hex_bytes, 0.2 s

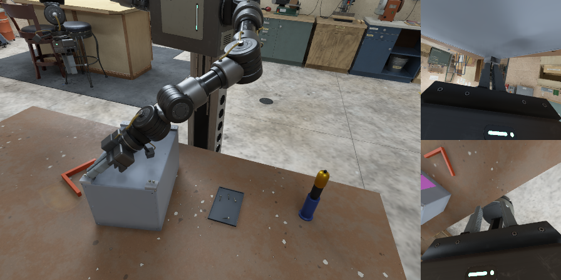R -567 394 1005, 13 97 -20, -73 23 64, 39. L -290 463 476, -76 59 -28, 35 2 -94, 6. Base. Camera 678, 3 58 81, 100 -5 0

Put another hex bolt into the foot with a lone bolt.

800800800800800800A45800800800800800800FFB800800800
